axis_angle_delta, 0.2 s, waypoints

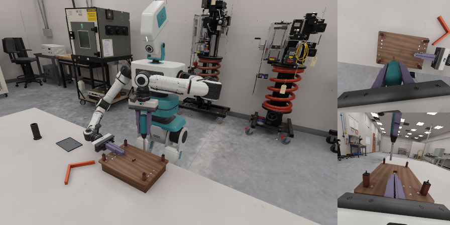R 454 29 78, 2 99 -11, 100 -2 1, 2. L 431 162 239, 1 1 -100, 26 -97 0, 37. Base. Camera 1070 628 687, -81 -42 -40, -48 88 4

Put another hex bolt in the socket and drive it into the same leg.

right position: 0.0 0.1 -1.3; rotation: -0.97 0.22 -0.13 1.9; gripper: 0.3
left position: 0.5 -4.9 0.1; rotation: -0.92 -0.39 -0.02 0.4; gripper: 0.0
base: 0.0 0.0 0.0
